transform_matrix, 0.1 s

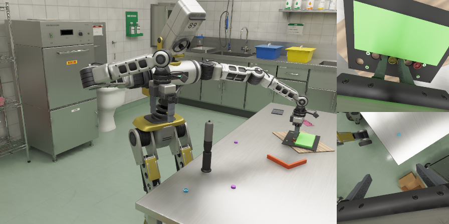R 411 -290 1088, 0 0 -100, 100 -1 0, 110. L 376 659 790, 0 0 -100, 43 -90 0, 27. Base. Camera 1295 -858 1443, -79 53 -31, 55 83 2
right matrix: 0.007 1.000 -0.003 0.411 1.000 -0.007 -0.003 -0.290 -0.003 -0.003 -1.000 1.088; gripper: 0.110
left matrix: 0.902 0.432 0.002 0.376 0.432 -0.902 0.002 0.659 0.002 -0.001 -1.000 0.790; gripper: 0.027
base: 0.000 0.000 0.000

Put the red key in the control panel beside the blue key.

left matrix: 0.902 0.432 0.001 0.375 0.432 -0.902 0.003 0.659 0.002 -0.002 -1.000 0.801
